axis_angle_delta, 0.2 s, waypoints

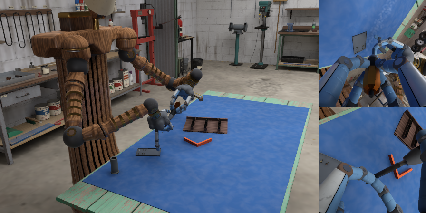R 524 -39 142, -11 64 -76, 99 17 0, 0, tips 0 -7 162, 126 0 172, -1 8 163, -127 0 172. L 544 81 238, -16 -77 -62, 94 -31 15, 24, tips 0 21 179, 22 0 178, 0 -24 179, -21 0 178. Base. Camera 1338 -1448 866, -48 81 -33, 87 50 -3

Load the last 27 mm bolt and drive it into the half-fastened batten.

right position: 0.0 0.1 0.1; thumb: 0.0 0.5 -0.4; index: -0.4 0.0 0.2; middle: 0.2 -0.5 -0.3; ring: 0.4 0.0 0.2
left position: 0.0 -0.1 -0.1; rotation: -0.21 -0.95 -0.23 0.5; gripper: 1.0; thumb: 0.3 -2.6 -1.6; index: -3.2 0.1 -2.1; middle: -0.1 3.8 -2.6; ring: 2.9 0.0 -1.8
base: 0.0 0.0 0.0
